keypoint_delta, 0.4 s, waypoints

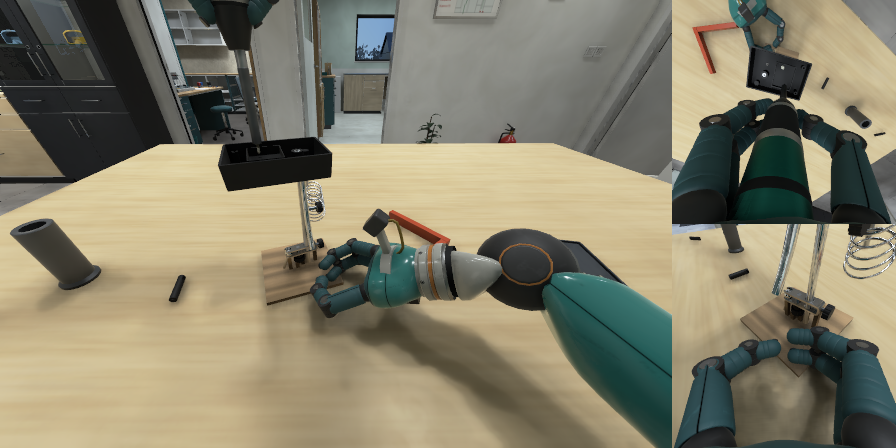R -23 254 228, -82 45 36, 40 -1 92, 6, tips 0 -12 129, 12 11 131, -12 11 130. L -94 -44 267, 2 100 1, -86 2 -51, 17, tips 0 17 144, 12 -19 146, -12 -15 146. Base. Head 0 35. Camera 274, 0 57 82, 100 0 0

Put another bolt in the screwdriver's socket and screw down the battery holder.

R500511500497502493503503505t500500500i500500500m500514509 L500501501513501507487501492t500477489i500523489m500516494 B500500500
